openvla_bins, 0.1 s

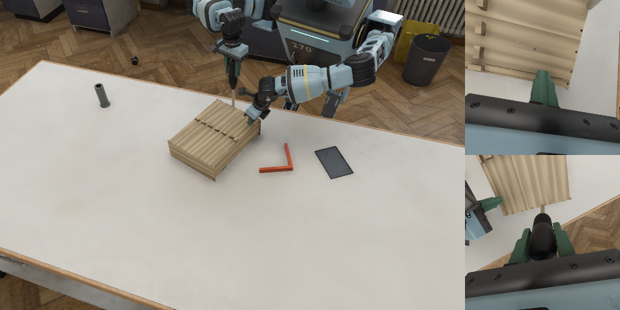R 1 -324 1395, 1 67 74, -79 -45 41, 36. L 72 -133 1438, -25 46 85, 61 -61 51, 0. Base. Camera 1107, -2 -66 -75

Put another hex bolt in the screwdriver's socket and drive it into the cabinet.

128 127 127 128 128 128 0 128 128 128 128 128 128 0 128 128 128
